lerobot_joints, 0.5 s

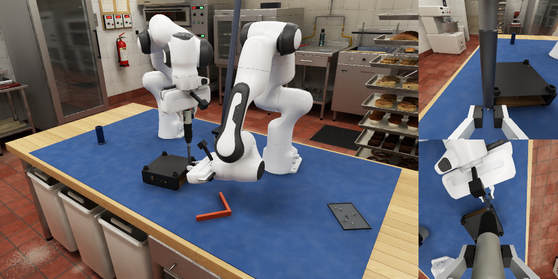R joints 39 28 17 78 -9 76 -23, 490 188 351, 0 -1 -100, 98 -19 1, 30. L joints -6 18 3 144 93 78 17, 489 198 149, 17 -97 -17, -99 -17 0, 13. Camera 1257 891 717, -72 -57 -40, -61 79 -3
{"right_j1.pos": 39.2, "right_j2.pos": 27.7, "right_j3.pos": 17.0, "right_j4.pos": 78.0, "right_j5.pos": -8.5, "right_j6.pos": 75.6, "right_j7.pos": -23.0, "right_grip.pos": 38, "left_j1.pos": -5.8, "left_j2.pos": 18.3, "left_j3.pos": 2.6, "left_j4.pos": 144.3, "left_j5.pos": 93.1, "left_j6.pos": 78.3, "left_j7.pos": 17.5, "left_grip.pos": 16}

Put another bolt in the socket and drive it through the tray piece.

{"right_j1.pos": 37.8, "right_j2.pos": 22.8, "right_j3.pos": 17.4, "right_j4.pos": 83.8, "right_j5.pos": -7.4, "right_j6.pos": 74.6, "right_j7.pos": -23.5, "right_grip.pos": 0, "left_j1.pos": -6.9, "left_j2.pos": 18.2, "left_j3.pos": 1.5, "left_j4.pos": 144.5, "left_j5.pos": 91.1, "left_j6.pos": 79.2, "left_j7.pos": 17.7, "left_grip.pos": 16}
